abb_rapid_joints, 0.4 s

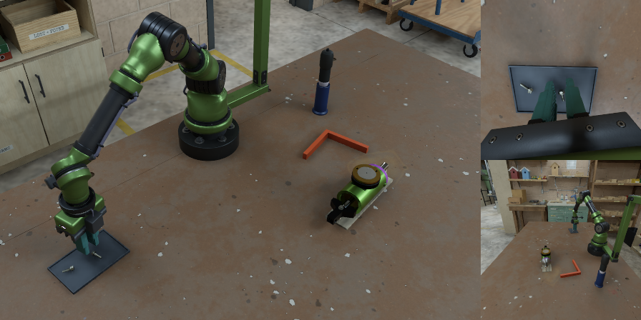R joints 54 41 -22 93 -3 57 -115, 144 -442 33, -8 -3 -100, -35 94 0, 19. Camera 884 -635 871, -58 49 -65, 65 76 0
MoveAbsJ [54.0,41.3,-21.7,93.0,-2.8,56.7,-114.8], vmax, fine, tool0;
g_MoveTo 18.9;

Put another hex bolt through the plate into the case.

MoveAbsJ [54.4,43.3,-21.1,92.6,-1.7,54.9,-113.9], vmax, fine, tool0;
g_MoveTo 14.9;
